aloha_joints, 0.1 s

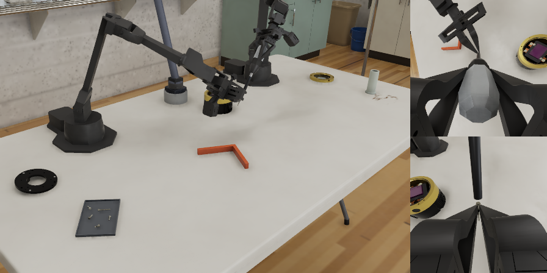R joints 44 21 98 62 41 90, 363 -18 118, -2 78 -63, 100 4 1, 2. L joints 43 8 83 26 65 -86, 359 83 247, 3 -57 -82, -84 43 -33, 33. Camera 1310 -1138 703, -63 63 -45, 70 71 2
[0.747, 0.133, 1.448, 0.449, 1.140, -1.495, 0.50, 0.763, 0.359, 1.704, 1.077, 0.712, 1.565, 0.03]

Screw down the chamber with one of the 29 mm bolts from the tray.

[0.747, 0.133, 1.448, 0.449, 1.140, -1.495, 0.43, 0.764, 0.359, 1.694, 1.059, 0.719, 1.590, 0.00]
